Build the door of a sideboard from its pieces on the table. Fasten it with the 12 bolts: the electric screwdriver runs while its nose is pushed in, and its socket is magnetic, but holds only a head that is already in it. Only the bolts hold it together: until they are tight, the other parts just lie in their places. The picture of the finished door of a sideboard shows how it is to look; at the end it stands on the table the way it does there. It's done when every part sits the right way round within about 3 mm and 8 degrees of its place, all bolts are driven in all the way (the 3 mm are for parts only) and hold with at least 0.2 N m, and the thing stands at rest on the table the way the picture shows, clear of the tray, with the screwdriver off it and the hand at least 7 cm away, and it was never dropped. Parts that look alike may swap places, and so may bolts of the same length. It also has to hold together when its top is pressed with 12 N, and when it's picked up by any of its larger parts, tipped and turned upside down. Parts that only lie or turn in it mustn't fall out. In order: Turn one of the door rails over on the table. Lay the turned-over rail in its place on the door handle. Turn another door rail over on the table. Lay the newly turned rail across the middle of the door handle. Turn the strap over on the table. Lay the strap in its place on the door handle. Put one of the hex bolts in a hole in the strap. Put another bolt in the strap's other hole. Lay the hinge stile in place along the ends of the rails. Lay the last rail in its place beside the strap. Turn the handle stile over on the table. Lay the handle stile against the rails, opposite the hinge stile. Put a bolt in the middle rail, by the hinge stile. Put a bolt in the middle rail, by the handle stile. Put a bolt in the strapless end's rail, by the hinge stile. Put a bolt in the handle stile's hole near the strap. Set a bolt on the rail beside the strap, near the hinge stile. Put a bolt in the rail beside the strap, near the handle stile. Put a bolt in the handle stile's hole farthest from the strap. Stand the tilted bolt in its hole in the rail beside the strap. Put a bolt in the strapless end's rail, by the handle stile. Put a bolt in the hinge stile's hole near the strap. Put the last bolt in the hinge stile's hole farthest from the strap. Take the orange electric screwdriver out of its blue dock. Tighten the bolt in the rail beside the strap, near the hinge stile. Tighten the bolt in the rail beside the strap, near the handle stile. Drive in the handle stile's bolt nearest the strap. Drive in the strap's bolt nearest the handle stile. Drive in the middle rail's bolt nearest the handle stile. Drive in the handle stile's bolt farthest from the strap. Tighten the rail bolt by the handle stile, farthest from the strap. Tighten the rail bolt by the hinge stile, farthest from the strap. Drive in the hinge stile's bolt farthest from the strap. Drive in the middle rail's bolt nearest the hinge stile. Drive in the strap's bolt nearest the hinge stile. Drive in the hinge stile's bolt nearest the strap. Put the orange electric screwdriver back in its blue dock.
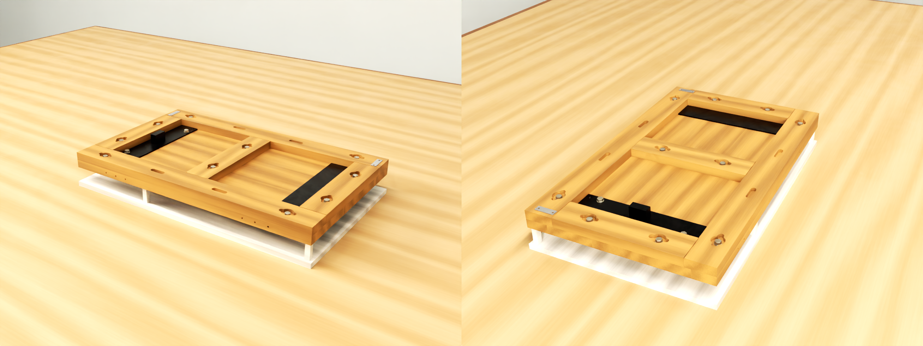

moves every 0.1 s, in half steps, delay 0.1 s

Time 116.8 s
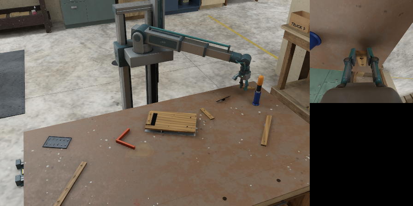C535 R653798719507600504447500585029e626739727

R496536495495500507500
R497528497
R497520497
hold
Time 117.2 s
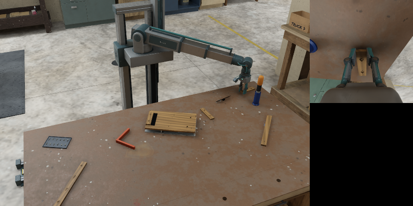C535 R652805719501600500447500584028e629745728

hold
hold
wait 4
R500502500498500501515
hold
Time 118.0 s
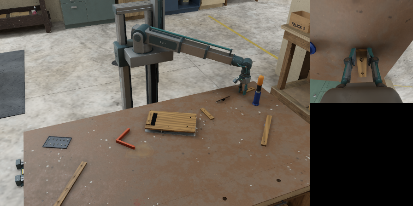C535 R652805719501600500447500585028e629745728

hold
hold
R501496502
R504478502
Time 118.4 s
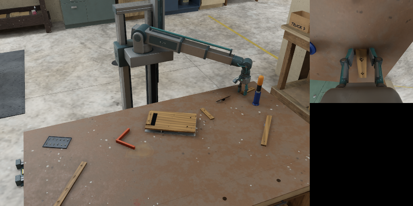C535 R652806718500600500447501585043e629746728

R512458508
R537448521
R559450536
R565458539
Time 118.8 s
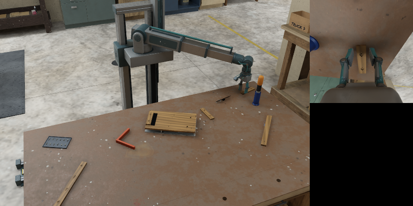C535 R655799720500600499447501585043e633739730

R554466536498502501500
R531478521
hold
hold
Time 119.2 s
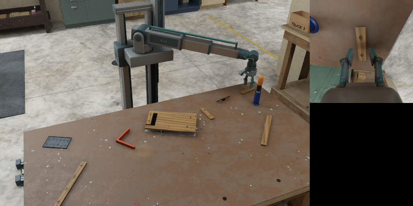C535 R663794726500600499447501585043e640735734

R500500500
hold
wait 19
R502512499
R503532497500498500500
